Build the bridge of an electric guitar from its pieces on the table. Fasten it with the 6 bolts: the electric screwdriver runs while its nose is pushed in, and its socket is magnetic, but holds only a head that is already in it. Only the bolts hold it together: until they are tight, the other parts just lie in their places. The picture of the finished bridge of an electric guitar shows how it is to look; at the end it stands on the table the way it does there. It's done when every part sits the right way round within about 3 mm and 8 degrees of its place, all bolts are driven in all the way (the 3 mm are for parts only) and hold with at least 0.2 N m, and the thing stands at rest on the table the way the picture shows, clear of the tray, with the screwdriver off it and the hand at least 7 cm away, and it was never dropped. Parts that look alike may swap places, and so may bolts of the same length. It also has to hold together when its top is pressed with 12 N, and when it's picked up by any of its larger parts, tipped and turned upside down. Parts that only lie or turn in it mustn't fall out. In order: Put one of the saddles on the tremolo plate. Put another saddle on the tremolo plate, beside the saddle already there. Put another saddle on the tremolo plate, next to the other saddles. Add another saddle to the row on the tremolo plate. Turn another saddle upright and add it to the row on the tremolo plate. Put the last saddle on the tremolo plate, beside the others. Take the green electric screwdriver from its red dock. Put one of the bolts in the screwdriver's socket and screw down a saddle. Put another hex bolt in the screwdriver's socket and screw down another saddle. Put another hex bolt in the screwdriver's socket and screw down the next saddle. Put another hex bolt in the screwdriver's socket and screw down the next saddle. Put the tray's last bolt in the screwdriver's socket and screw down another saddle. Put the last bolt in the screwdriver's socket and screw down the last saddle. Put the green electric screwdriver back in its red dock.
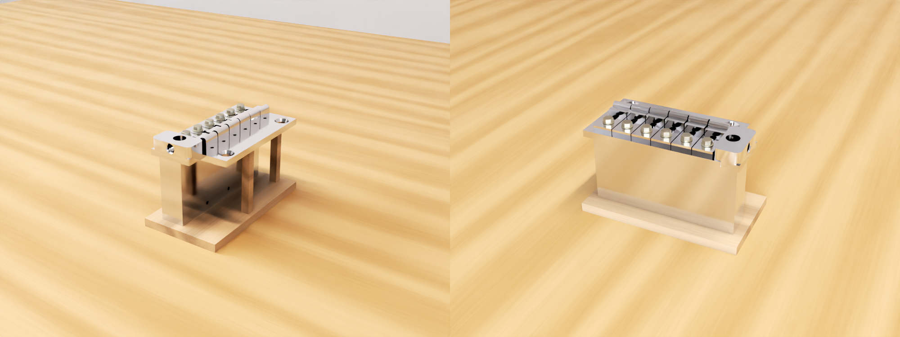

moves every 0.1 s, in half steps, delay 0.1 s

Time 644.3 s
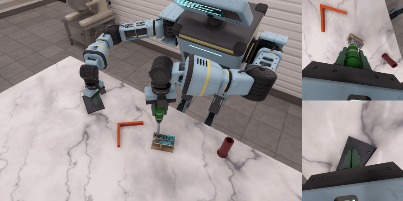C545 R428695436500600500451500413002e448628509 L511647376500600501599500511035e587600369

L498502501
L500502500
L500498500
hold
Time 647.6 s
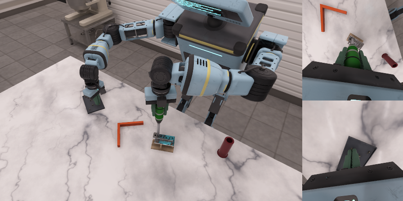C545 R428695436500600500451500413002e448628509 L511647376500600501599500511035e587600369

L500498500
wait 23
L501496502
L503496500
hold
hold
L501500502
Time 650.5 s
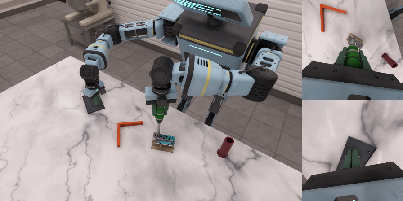C545 R428695436500600500451500413002e448628509 L511647376500600501599500511035e588600369

L500502500
L500502500
L500498500
hold
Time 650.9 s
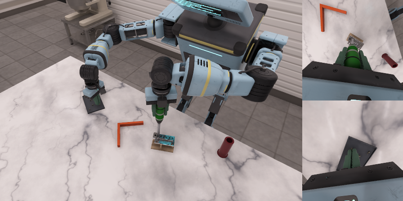C545 R428695436500600500451500413002e448628509 L511648376500600501599500511035e588600369

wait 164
L500498500
L500500500
hold
L502500499
hold
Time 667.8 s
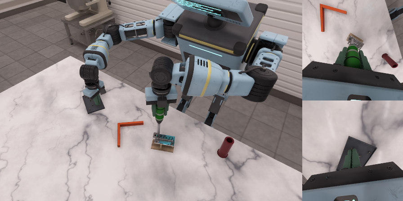C545 R428695436500600500451500413002e448628509 L511648376500600501599500511035e588600369

L501500502
hold
L498498501
hold
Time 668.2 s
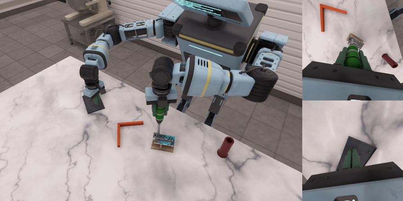C545 R428695436500600500451500413002e448628509 L511648376500600501599500511035e588600368

L497498500
hold
L499500498
hold
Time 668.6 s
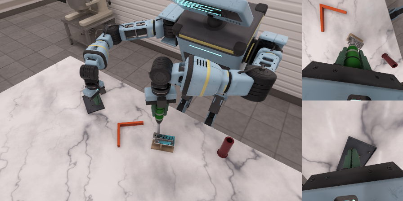C545 R428695436500600500451500413002e448628509 L511648376501600501599499511035e587600369

L502500499
hold
hold
hold
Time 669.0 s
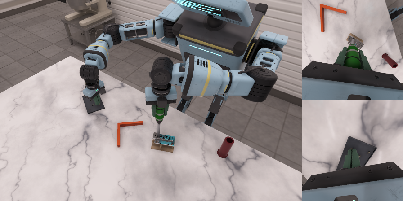C545 R428695436500600500451500413002e448628509 L511648376500600501599500511035e588600369

L498500501
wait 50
L500502500
L500506500
L500510500
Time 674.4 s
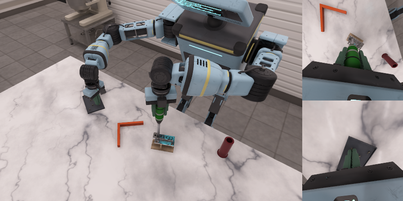C545 R429695436500600500451500413002e448628509 L511648376500600501599500511035e587600369

L500512500
hold
L499510498
L499512498
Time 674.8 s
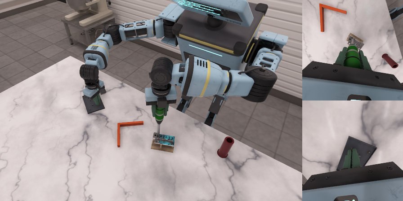C545 R429695436500600500451500413002e448628509 L511648376500600501599500511035e588600369

L500512500
L500512500
hold
L499510498
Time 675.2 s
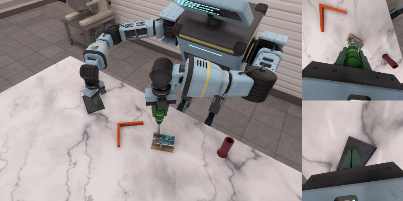C545 R429695436500600500451500413002e448628509 L511649376500600501599500511035e588601369

hold
hold
hold
hold
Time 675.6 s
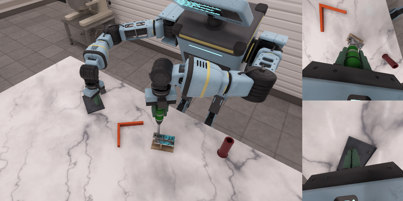C545 R429695436500600500451500413002e448628509 L511649376500600501599500511035e587601369

hold
L500510500
hold
hold
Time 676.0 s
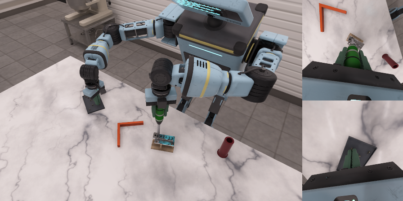C545 R429695436500600500451500413002e448628509 L511649376500600501599500511035e588601369

L499510498
hold
hold
L500510500
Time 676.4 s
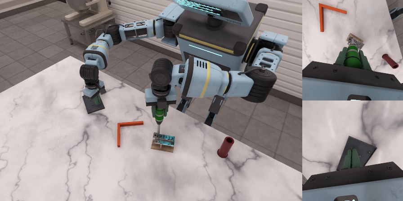C545 R429695436500600500451500413002e448628509 L511649376500600501599500511035e587601369

hold
hold
L499510498
hold
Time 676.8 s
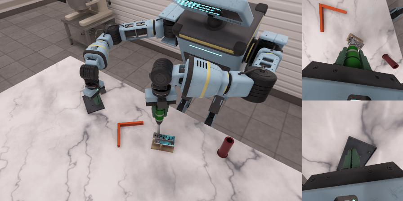C545 R429695436500600500451500413002e448628509 L511649376500600501599500511035e588601368

hold
L500510500
hold
hold
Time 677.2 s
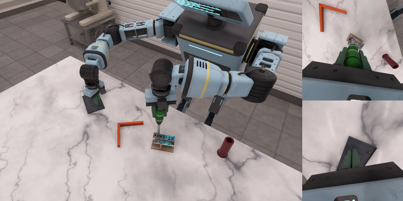C545 R429695436500600500451500413002e448628509 L511649376500600501599500511035e587601369

hold
hold
L499510498
hold
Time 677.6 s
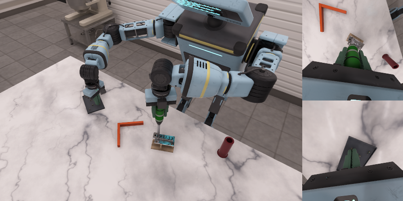C545 R429695436500600500451500413002e448628509 L511650376500600501599500511035e588601368

hold
L500510500
hold
hold
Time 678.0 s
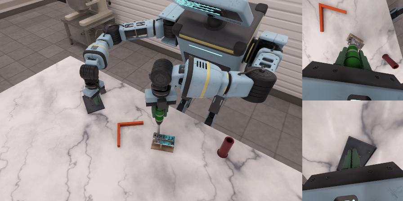C545 R429695436500600500451500413002e448628509 L511650376500600501599500511035e587601368

Le493556495
Re500500500
Le497526497
hold
